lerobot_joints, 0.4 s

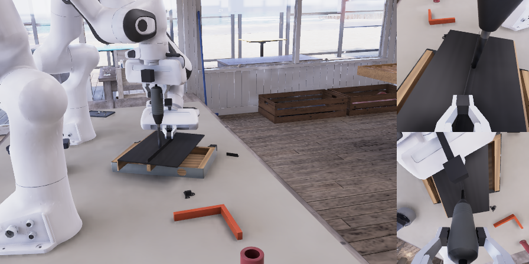R joints 28 -16 16 148 6 48 -12, 363 -70 252, -1 -1 -100, 78 -63 0, 38. L joints 67 24 -32 138 100 62 30, 401 -6 94, -20 -80 -56, -98 22 4, 0. Camera 260 -1189 486, 19 93 -31, 98 -21 -4
{"right_j1.pos": 28.1, "right_j2.pos": -16.1, "right_j3.pos": 15.7, "right_j4.pos": 148.3, "right_j5.pos": 5.8, "right_j6.pos": 47.8, "right_j7.pos": -11.8, "right_grip.pos": 47, "left_j1.pos": 66.8, "left_j2.pos": 24.0, "left_j3.pos": -32.3, "left_j4.pos": 138.1, "left_j5.pos": 100.5, "left_j6.pos": 61.8, "left_j7.pos": 30.5, "left_grip.pos": 0}

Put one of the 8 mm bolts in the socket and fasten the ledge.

{"right_j1.pos": 28.2, "right_j2.pos": -17.0, "right_j3.pos": 15.6, "right_j4.pos": 148.0, "right_j5.pos": 6.1, "right_j6.pos": 48.8, "right_j7.pos": -12.0, "right_grip.pos": 0, "left_j1.pos": 66.8, "left_j2.pos": 24.1, "left_j3.pos": -32.3, "left_j4.pos": 138.1, "left_j5.pos": 100.5, "left_j6.pos": 61.8, "left_j7.pos": 30.4, "left_grip.pos": 2}
